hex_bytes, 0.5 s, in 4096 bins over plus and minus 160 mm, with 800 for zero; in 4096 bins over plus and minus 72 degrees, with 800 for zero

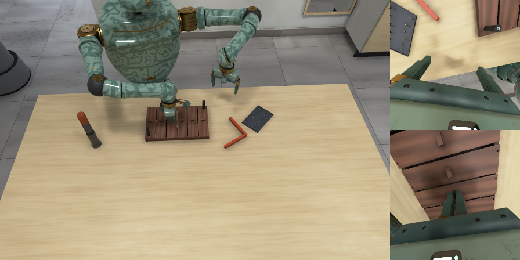R -132 1144 873, 0 100 1, 4 1 -100, 7. L 134 1066 1009, 0 100 0, -90 0 43, 110. Base. Camera 1190, -1 82 58, 100 1 0

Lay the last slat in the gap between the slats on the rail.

7F9807821800800800FFF800800800800800800000800800800
